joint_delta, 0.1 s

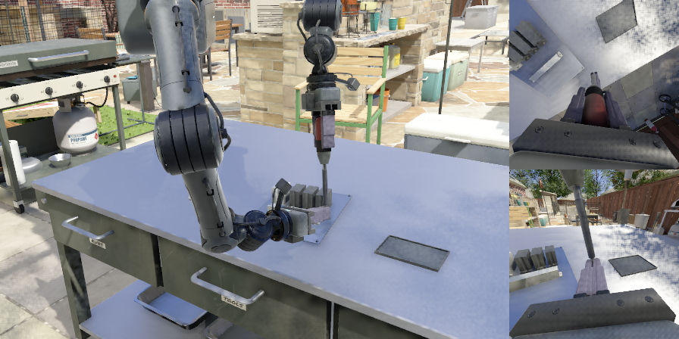R joints 15 50 -99 90 58 15 -145, 344 -170 100, 78 61 -12, 62 -76 20, 2. L joints 96 -2 -112 104 -53 -4 31, 347 -123 259, 3 -25 -97, 29 -93 25, 34. Torso joints 539. Base. Camera 212 -1180 601, -2 93 -36, 100 1 -3

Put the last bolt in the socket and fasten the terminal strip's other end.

R522540490582445406463498 L501499501498499501500476 B500500500
